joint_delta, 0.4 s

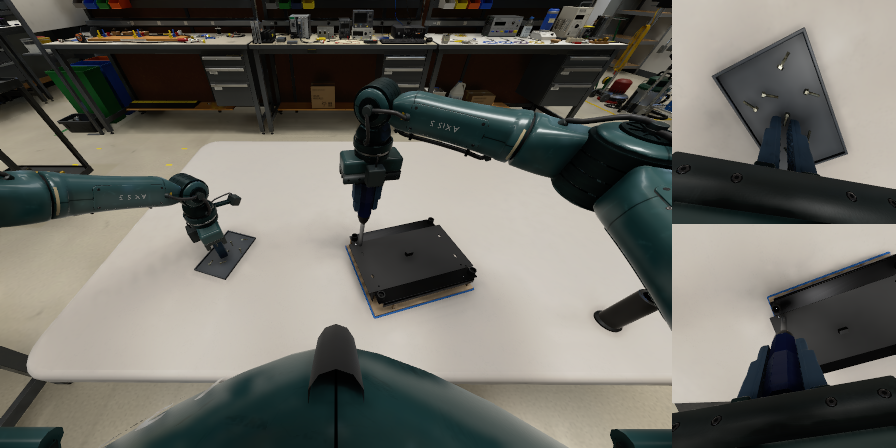R joints 91 20 -88 80 -89 93 51, 512 -64 952, 0 1 -100, 17 -99 -1, 29. L joints 92 44 -124 77 -80 59 -25, 520 315 775, 0 0 -100, -82 -57 0, 9. Torso joints 361. Base. Head 0 45. Camera 109 0 1291, 71 0 -71, 0 -100 0

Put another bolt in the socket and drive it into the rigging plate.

R495499496497498498498471 L500501500501499499501491 B500500500 E501500
